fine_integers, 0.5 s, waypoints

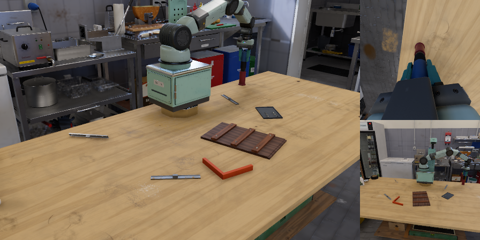R -82 600 164, 0 -2 -100, 90 44 -1, 35. Camera 1220 -1065 647, -69 60 -40, 66 75 0
-8176,60022,16449,16574,26562,-250,3520

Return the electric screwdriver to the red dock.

-8121,60082,16313,16570,26549,-118,5620
